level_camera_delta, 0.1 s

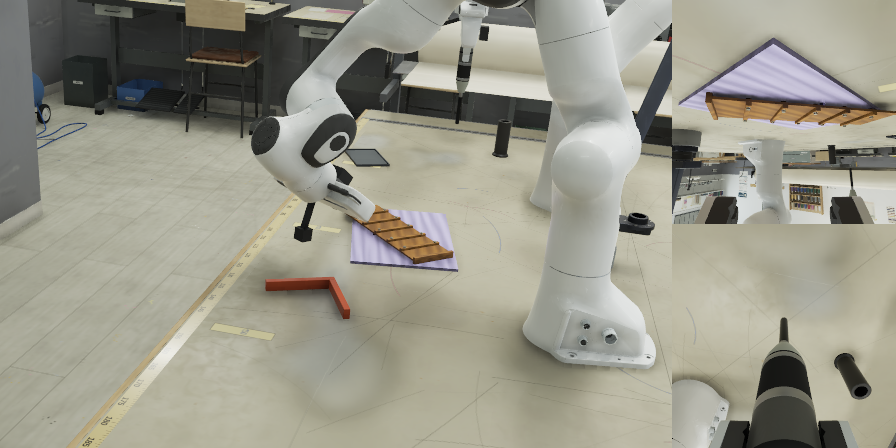R 379 389 2262, -1 100 0, 12 1 99, 37. L 58 578 1531, 55 64 54, -70 -1 72, 50. Camera 701, 3 37 93, 100 -7 0

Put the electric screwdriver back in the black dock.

R541494538501509500463 L500500500
